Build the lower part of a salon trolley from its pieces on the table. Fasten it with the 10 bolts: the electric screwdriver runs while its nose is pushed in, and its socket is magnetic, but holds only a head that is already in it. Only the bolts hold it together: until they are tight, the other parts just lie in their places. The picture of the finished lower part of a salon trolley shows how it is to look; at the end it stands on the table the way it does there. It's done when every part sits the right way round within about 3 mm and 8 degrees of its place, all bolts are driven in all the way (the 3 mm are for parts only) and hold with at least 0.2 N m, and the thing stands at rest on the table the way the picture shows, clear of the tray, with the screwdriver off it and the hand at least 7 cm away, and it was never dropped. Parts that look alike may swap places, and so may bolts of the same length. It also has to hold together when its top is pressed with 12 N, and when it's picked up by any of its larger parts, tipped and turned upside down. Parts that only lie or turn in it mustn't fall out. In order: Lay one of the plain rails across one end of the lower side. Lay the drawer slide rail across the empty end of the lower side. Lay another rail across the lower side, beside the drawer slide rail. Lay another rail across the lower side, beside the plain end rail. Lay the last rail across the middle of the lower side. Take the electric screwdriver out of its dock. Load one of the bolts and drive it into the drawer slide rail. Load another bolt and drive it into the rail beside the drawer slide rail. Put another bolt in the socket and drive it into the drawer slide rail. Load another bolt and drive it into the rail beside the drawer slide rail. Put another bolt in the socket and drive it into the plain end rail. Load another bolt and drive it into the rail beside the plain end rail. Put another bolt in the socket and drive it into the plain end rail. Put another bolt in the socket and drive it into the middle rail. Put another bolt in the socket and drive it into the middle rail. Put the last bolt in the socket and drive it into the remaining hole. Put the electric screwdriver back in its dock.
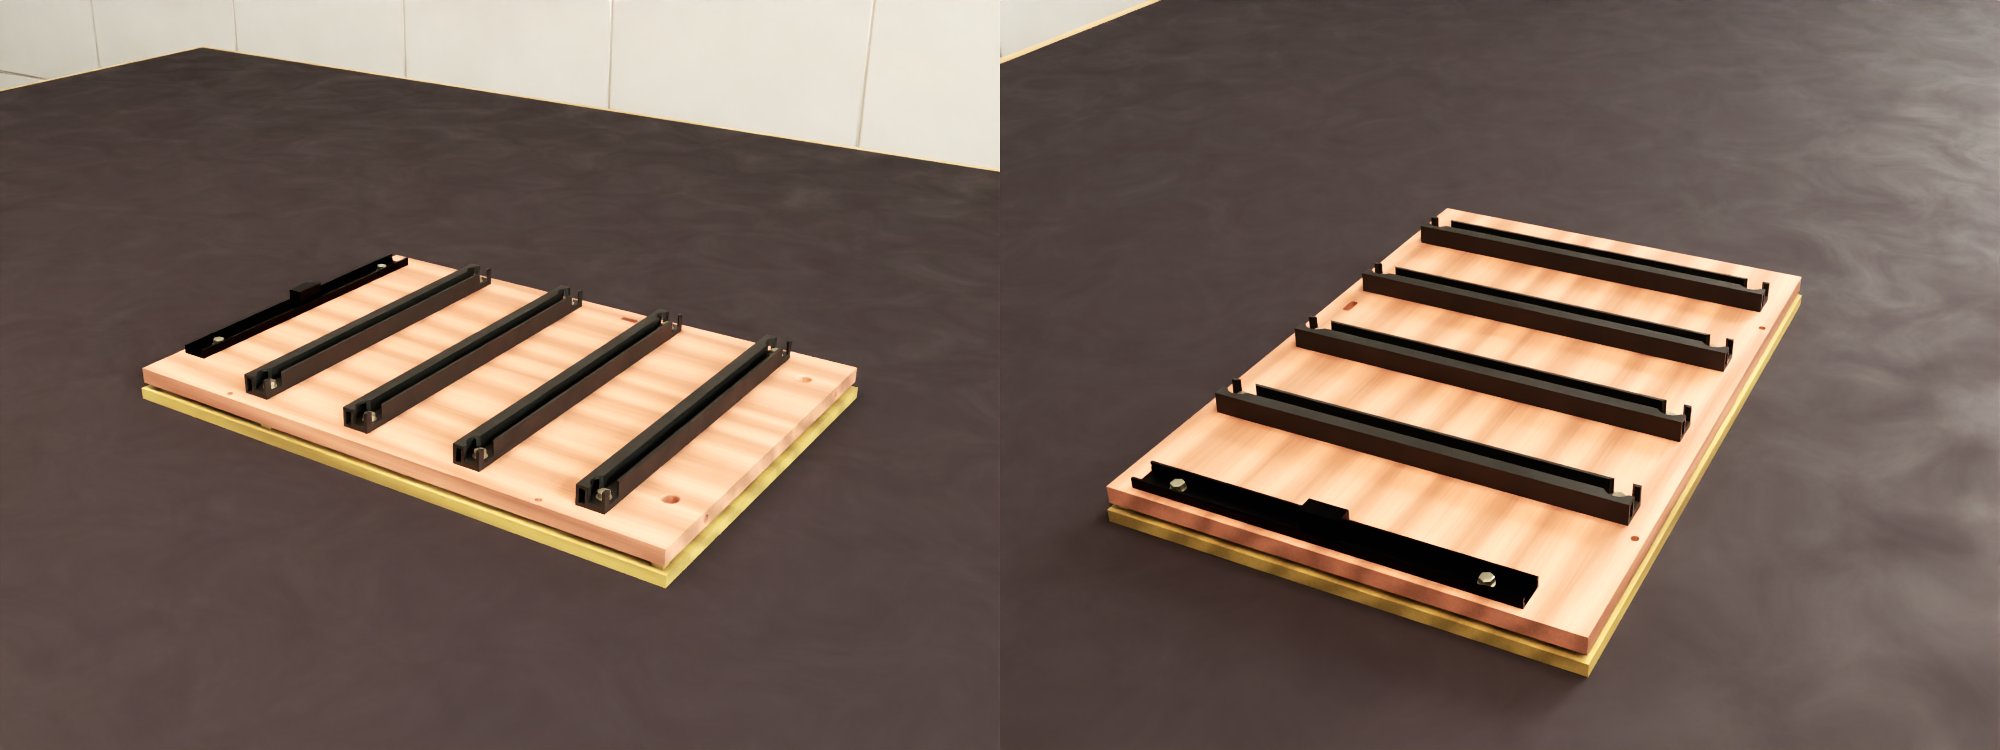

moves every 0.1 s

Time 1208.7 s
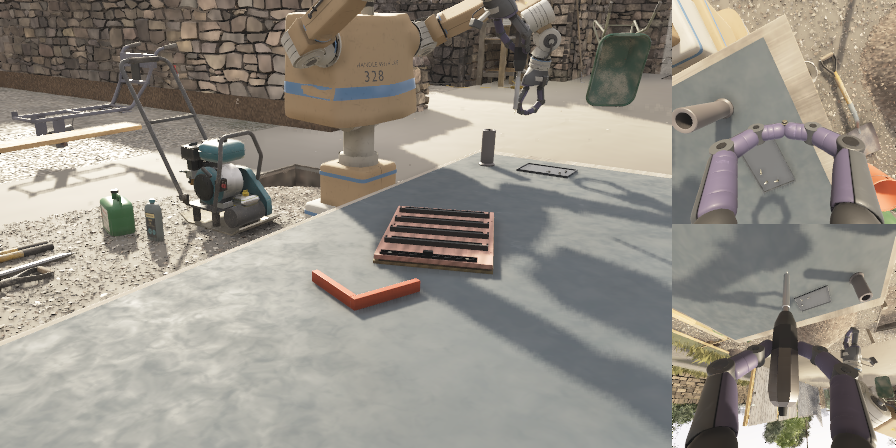C519 R614518631555580524460500591022t500481646i500520645e522477620 L648574724489598518586500551000t500508629i500494630e632486758

B504493522
hold
hold
hold
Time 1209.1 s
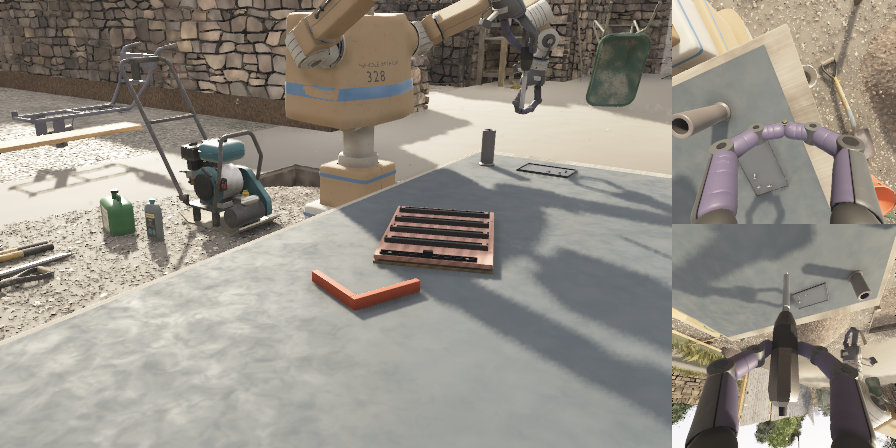C519 R617518633554580526456500590022t500481646i500520645e525477618 L647574727488598517584500555000t500508629i500494630e630486760

hold
hold
hold
hold
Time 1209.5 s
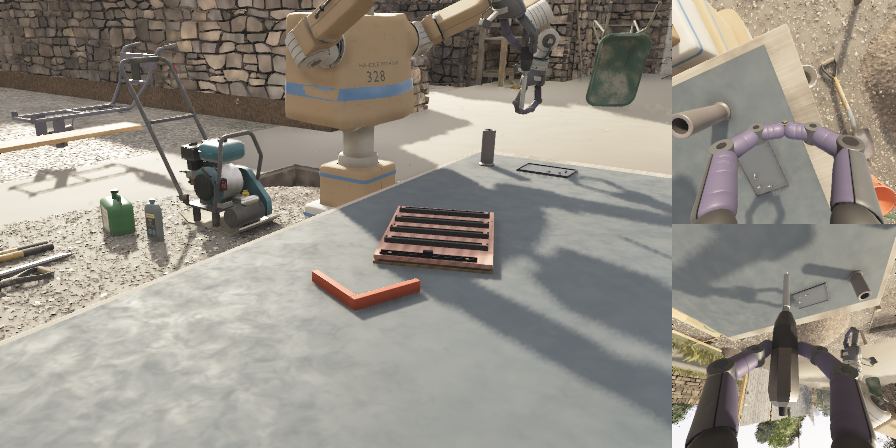C519 R617518633554580526456500590022t500481646i500520645e525477618 L647574727488598517584500555000t500508629i500494630e630486760

hold
hold
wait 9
R497498500
R496496497
